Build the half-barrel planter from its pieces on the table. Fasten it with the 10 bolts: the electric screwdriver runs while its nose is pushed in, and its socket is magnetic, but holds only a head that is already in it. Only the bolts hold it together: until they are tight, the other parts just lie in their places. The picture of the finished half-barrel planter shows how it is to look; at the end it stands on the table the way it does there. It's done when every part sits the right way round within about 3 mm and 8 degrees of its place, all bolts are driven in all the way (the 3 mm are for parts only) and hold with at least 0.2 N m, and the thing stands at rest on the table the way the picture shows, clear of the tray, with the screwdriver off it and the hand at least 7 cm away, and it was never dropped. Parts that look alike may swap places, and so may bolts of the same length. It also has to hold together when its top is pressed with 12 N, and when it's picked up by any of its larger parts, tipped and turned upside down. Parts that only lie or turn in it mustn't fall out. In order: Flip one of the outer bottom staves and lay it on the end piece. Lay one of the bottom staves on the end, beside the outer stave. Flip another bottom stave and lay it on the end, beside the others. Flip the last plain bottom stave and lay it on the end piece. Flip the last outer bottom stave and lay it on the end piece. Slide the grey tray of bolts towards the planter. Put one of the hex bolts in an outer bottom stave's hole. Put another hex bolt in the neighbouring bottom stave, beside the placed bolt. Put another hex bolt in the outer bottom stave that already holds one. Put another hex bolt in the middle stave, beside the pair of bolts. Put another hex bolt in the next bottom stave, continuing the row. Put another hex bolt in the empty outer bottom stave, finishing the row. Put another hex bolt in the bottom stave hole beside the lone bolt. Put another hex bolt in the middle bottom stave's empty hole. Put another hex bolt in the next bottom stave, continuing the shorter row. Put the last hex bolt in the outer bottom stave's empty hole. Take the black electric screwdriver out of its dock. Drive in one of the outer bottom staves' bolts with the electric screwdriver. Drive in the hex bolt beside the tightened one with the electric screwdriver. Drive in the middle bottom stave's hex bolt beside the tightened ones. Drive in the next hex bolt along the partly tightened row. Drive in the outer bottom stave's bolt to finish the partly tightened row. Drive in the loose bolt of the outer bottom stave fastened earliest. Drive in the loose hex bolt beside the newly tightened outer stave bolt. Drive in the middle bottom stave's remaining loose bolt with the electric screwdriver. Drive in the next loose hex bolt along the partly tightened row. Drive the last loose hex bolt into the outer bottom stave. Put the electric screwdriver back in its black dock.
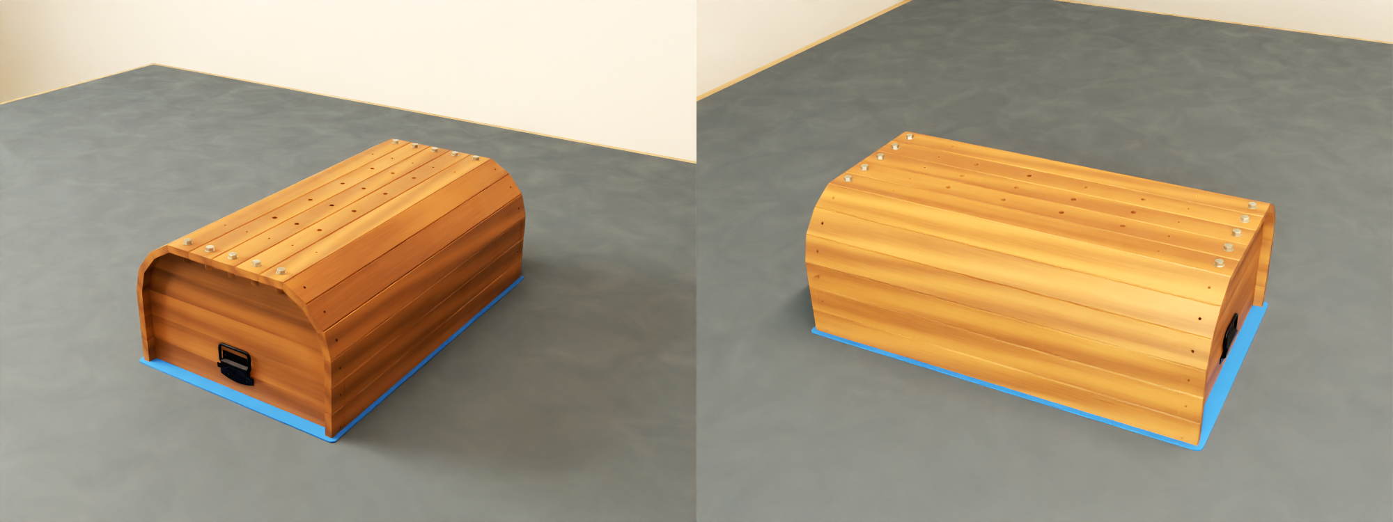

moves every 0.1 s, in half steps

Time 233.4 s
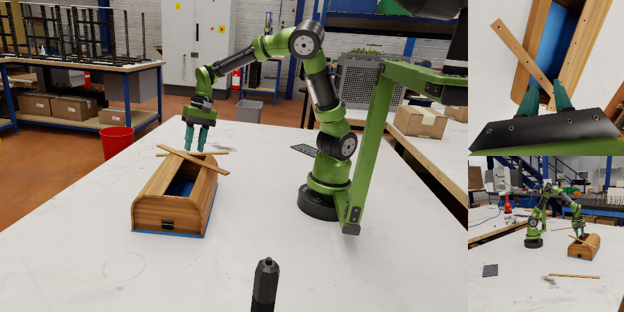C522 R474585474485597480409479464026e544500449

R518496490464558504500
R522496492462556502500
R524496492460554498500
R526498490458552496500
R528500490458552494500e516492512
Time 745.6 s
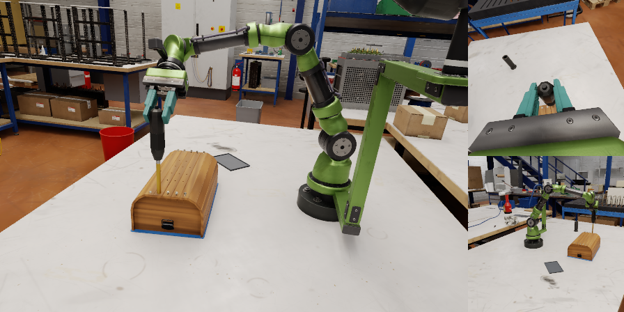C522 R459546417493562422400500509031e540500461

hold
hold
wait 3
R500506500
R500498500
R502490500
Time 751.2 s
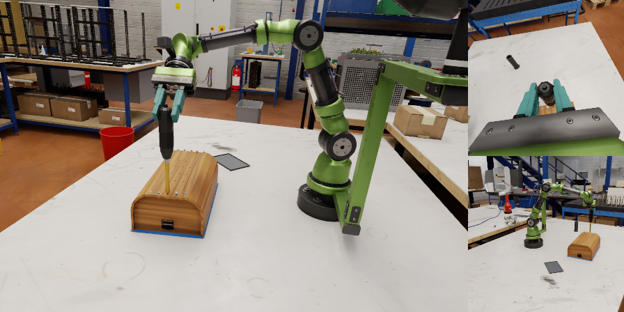C522 R464545416493562422400500509031e545498461

R500508498
hold
hold
hold
hold
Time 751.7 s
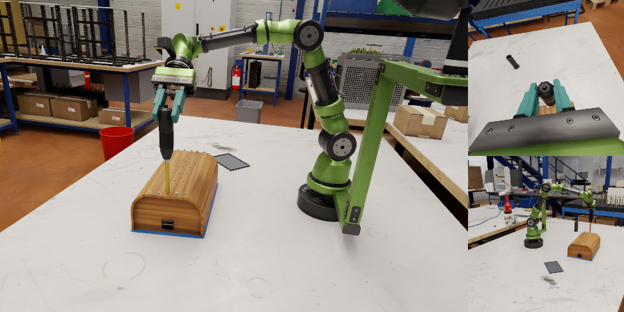C522 R464545416493562422400500509031e545498461

hold
hold
R500506500
hold
hold
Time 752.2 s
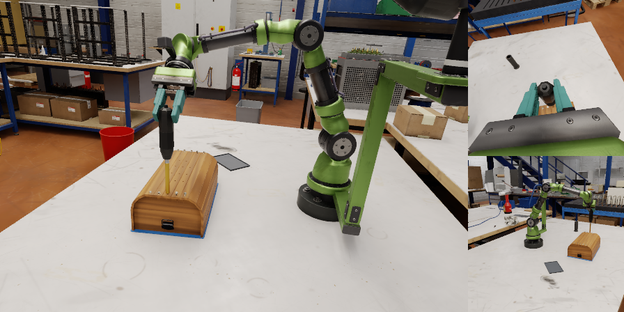C522 R464545416493562422400500509031e545498461

hold
R500508500
hold
hold
hold
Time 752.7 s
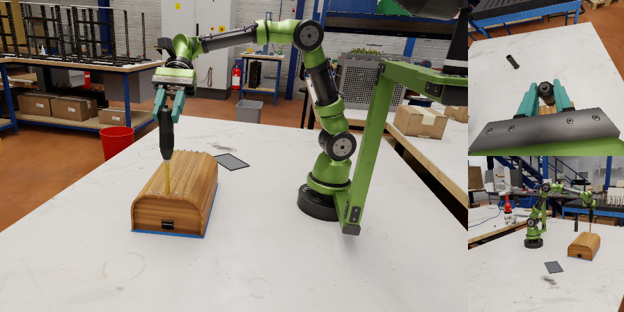C522 R464545416493562421400500509031e545498461

hold
hold
R500508498
hold
R500508500
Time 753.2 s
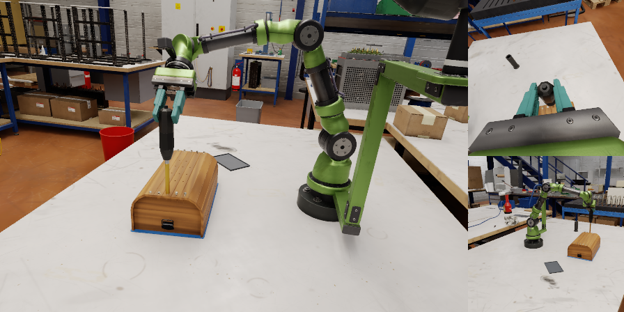C522 R464546416493562422400500509031e545498461

hold
hold
hold
hold
hold
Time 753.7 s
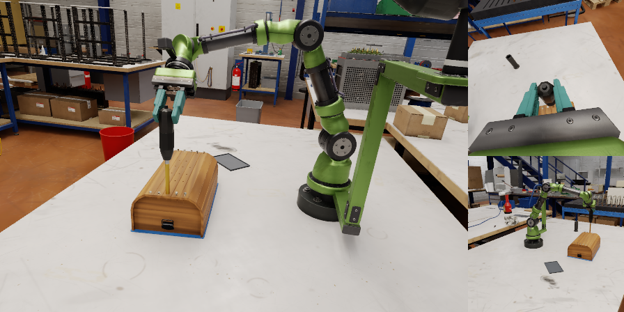C522 R464546416493562421400500509031e545498461

hold
hold
hold
R500508500
hold
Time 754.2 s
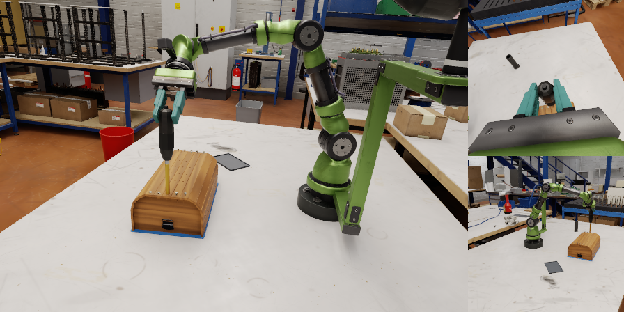C522 R464546416493562421400500509031e545498461

hold
R500508498
hold
hold
R500508500
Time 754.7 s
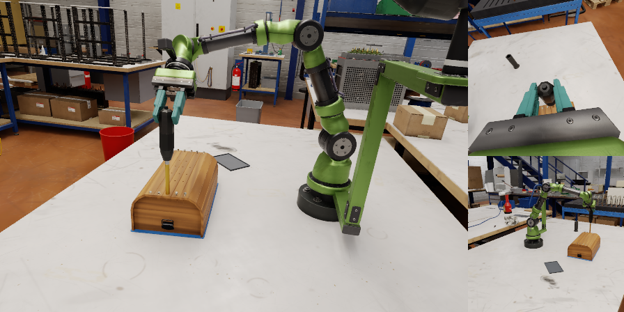C522 R464546416494562422400500508031e545498461

hold
hold
R500508498
hold
hold
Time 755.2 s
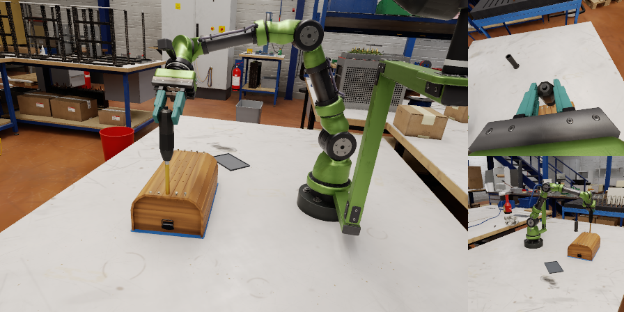C522 R464546416493562422400500509031e545498461

hold
hold
hold
hold
hold
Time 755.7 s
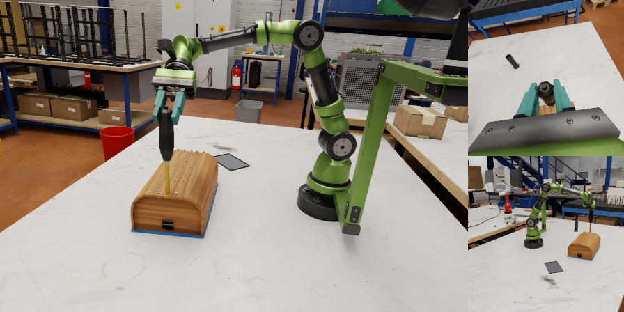C522 R464546416493562422400500509031e545498461

hold
hold
hold
hold
hold
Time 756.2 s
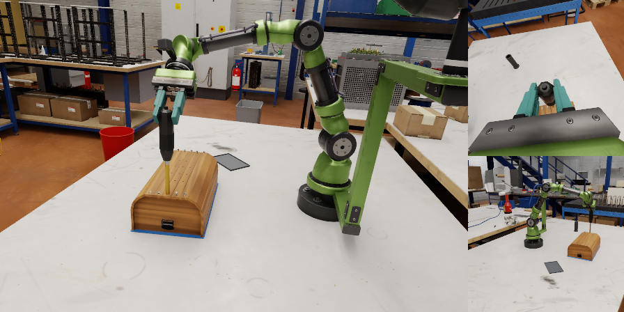C522 R464546416493562422400500509031e545498461

hold
R500506498
R500498498
R502490498
R508482498
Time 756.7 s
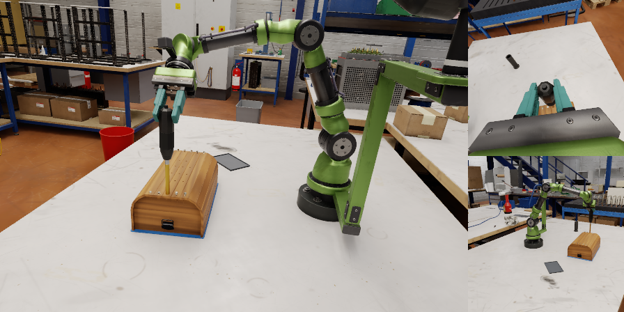C522 R464545416493562422400500509031e545498461

R516476498
R524482496
R524496496
R518500498
R510502500
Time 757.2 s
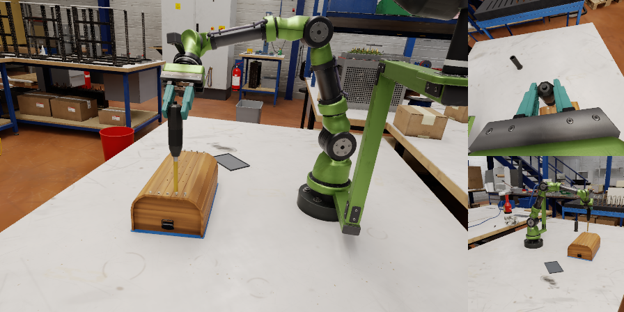C522 R470543415493562422400500509031e550495461

hold
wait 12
R500500502
hold
R500502502
R500504502
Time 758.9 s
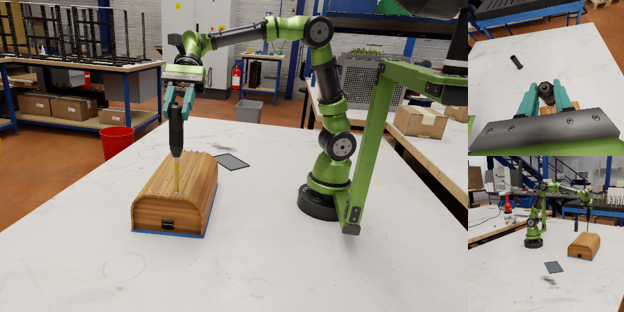C522 R470543416493562422400500509031e551495461

hold
hold
R498502502
hold
R500504502
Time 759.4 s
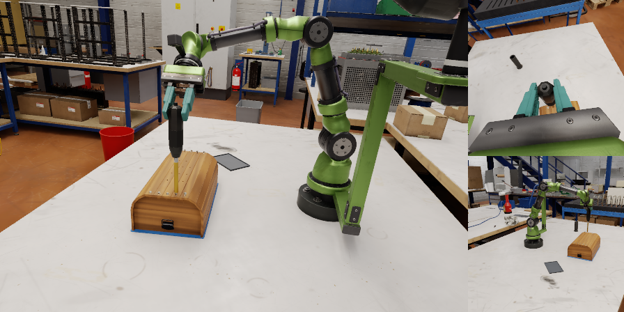C522 R469544416493562422400500509031e550495462

R500504500
R500506500
R500508500
hold
R500506500
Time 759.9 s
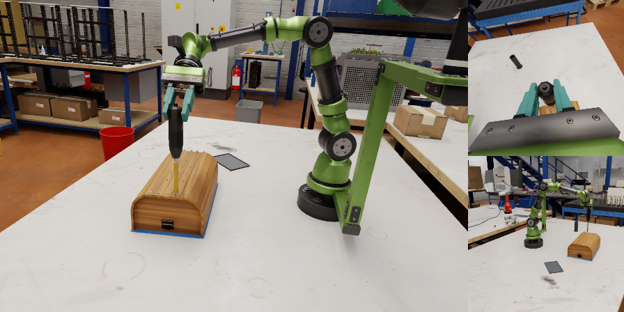C522 R469544416493561421400500509031e550495462

R500508500
hold
R500508500
R500508500
hold
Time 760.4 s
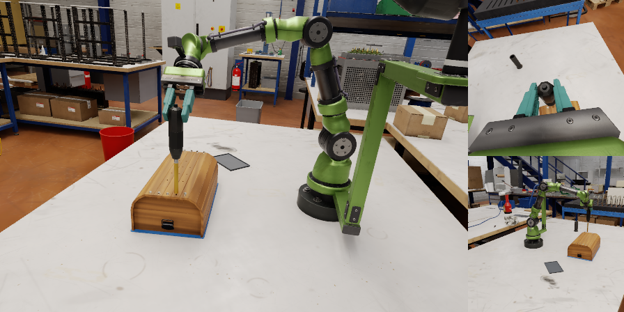C522 R469545416493561421400500509031e550495462

R500506498
hold
hold
hold
R500508500
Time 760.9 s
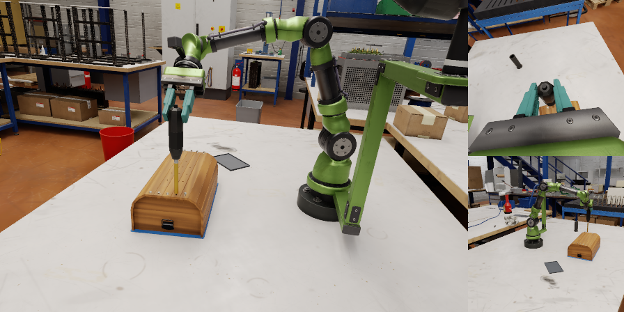C522 R470545416493562421400500509031e550495462

hold
R500508500
hold
hold
hold
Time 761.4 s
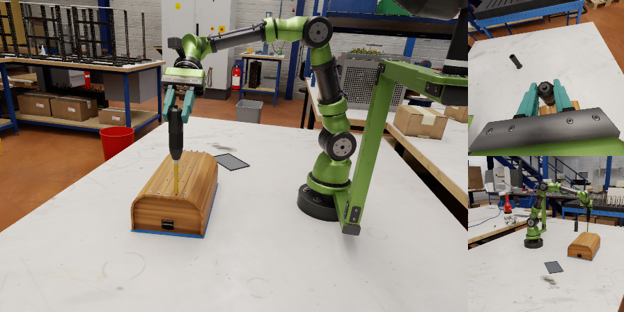C522 R470545416493561421400500509031e550495462

hold
hold
hold
hold
hold
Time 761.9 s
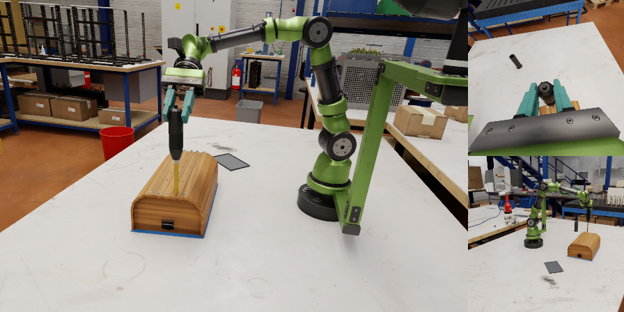C522 R470545416493561421400500509031e550495462

hold
hold
hold
hold
hold
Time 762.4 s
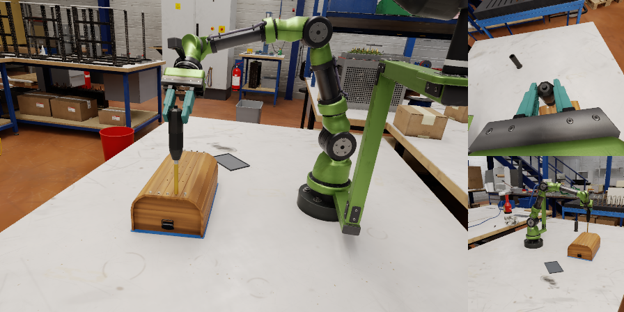C522 R470545416493561421400500509031e550495462

hold
R500508500
hold
hold
hold
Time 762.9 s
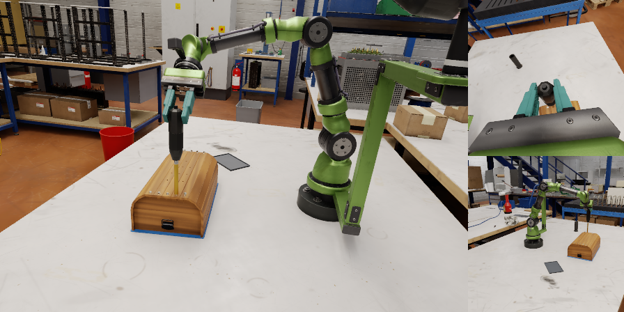C522 R470545416493561421400500509031e550495462

hold
hold
hold
hold
R500508498
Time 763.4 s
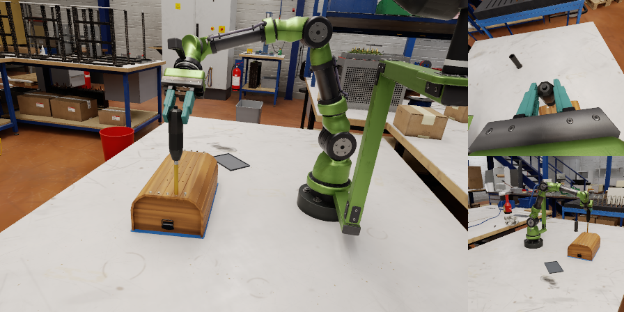C522 R470546416493561421400500509031e550495462

hold
hold
hold
R500506500
hold
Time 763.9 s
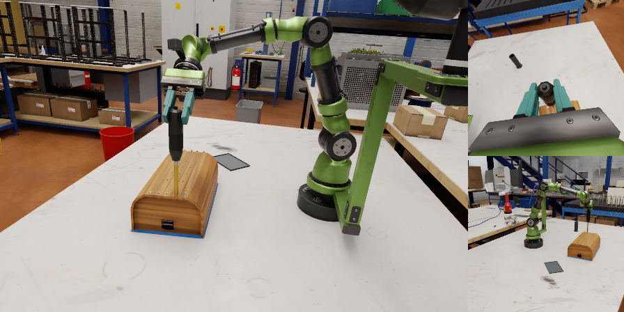C522 R470546416493562421400500509031e550495462

hold
R500508500
hold
hold
hold
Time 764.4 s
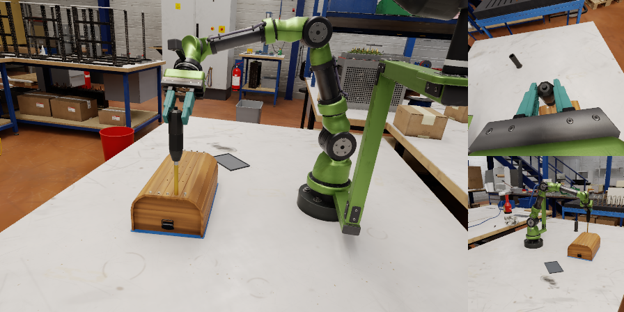C522 R470546416493561421400500509031e550495462

hold
hold
hold
hold
hold
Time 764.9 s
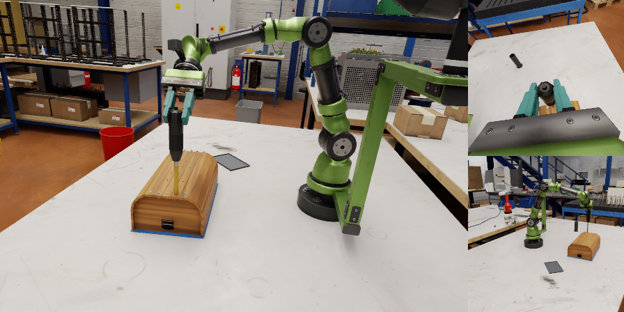C522 R470546416493561421400500508031e550496462

R500508500
hold
hold
hold
hold
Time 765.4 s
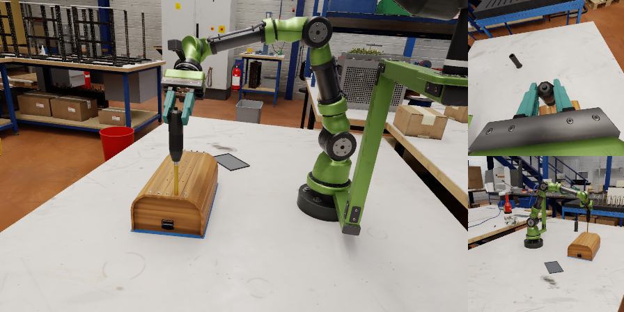C522 R470546416493561421400500509031e550495462

hold
hold
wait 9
R500502500
R500496500
R504488498
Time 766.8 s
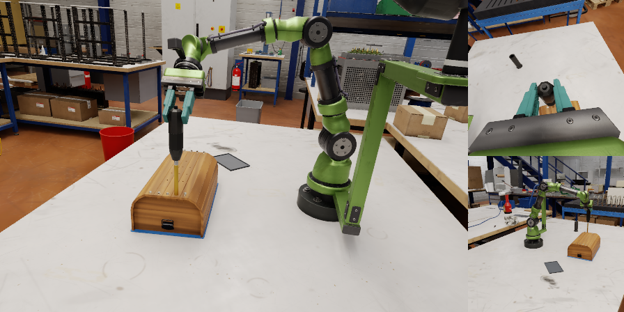C522 R470546416493561421400500509031e550495462

R508480498
R518474500
R526488500
R524496500
R514500500
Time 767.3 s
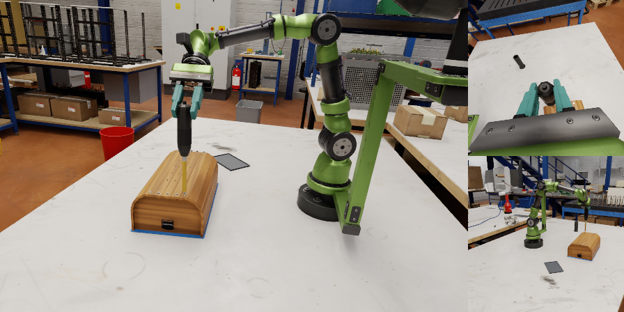C522 R475542416493562422400500509031e555494462

R506500500
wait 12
R500500500
hold
R500502500
R498504500
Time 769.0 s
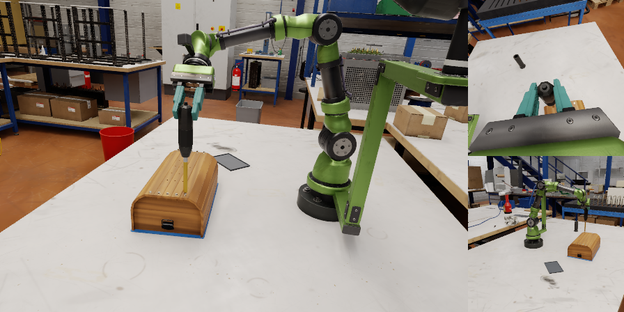C522 R475543416493562422400500509031e556493462

R498504500
R500504500
R500504500
R498506500
R500508500
